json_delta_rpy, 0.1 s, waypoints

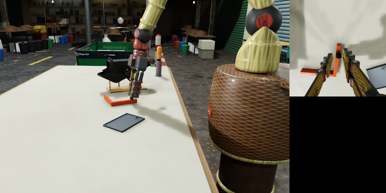R 547 -132 53, 16 13 -98, -59 81 0, 28. Base. Camera 461 969 400, 2 -95 -31, -100 -3 1

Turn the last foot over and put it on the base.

{"arm": {"position": {"x": -1.0, "y": 1.6, "z": -1.6}, "rotation": {"roll": 0.0, "pitch": -0.4, "yaw": 0.0}, "grip": 0.23}, "base": {"forward": 0.0, "left": 0.5, "turn_left": 0.0}}
